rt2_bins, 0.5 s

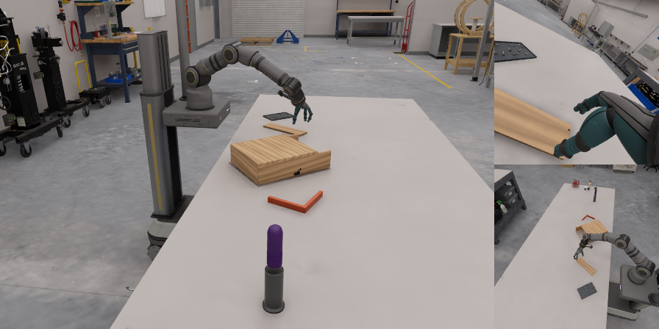R 574 -87 68, -16 13 -98, 70 71 -2, 66, tips 13 3 106, 18 78 107, 3 84 106. Base. Camera 651 -1865 607, -17 90 -40, 98 18 -1

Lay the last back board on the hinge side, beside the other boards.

0 122 131 128 122 131 58 15 128 117 126 128 133 126 128 129 127 128 128 128
